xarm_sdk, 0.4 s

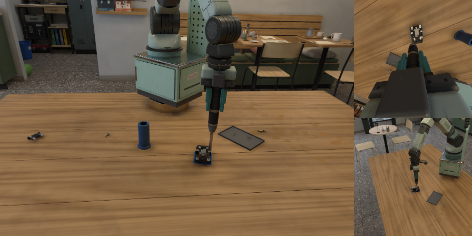R 234 385 188, 0 -1 -100, 55 -84 0, 30. Camera 868 742 508, -70 -55 -45, -63 77 3
arm.set_servo_cartesian([234.4, 384.7, 188.0, 179.7, 0.1, 33.1])
arm.set_gripper_position(275)

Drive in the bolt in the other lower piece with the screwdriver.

arm.set_servo_cartesian([234.1, 383.8, 183.3, 179.8, 0.0, 33.3])
arm.set_gripper_position(0)
